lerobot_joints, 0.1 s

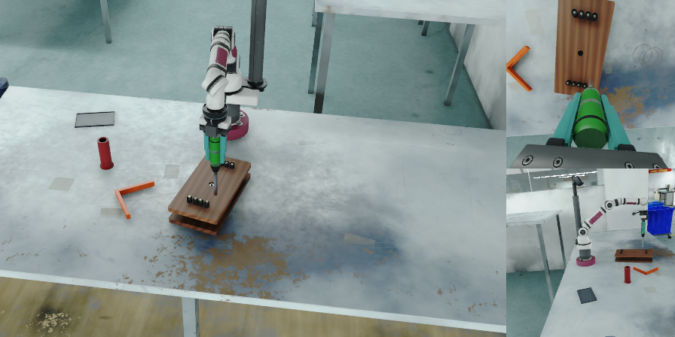R joints -4 45 51 -31 102 -18, 510 39 241, -1 0 -100, 17 99 0, 33. Camera 1758 244 1191, -79 -6 -62, -11 99 4
{"j1.pos": -4.2, "j2.pos": 44.7, "j3.pos": 51.1, "j4.pos": -31.4, "j5.pos": 102.3, "j6.pos": -17.5, "grip.pos": 42}

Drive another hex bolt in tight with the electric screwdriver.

{"j1.pos": -4.0, "j2.pos": 47.1, "j3.pos": 46.6, "j4.pos": -32.4, "j5.pos": 104.3, "j6.pos": -18.8, "grip.pos": 0}
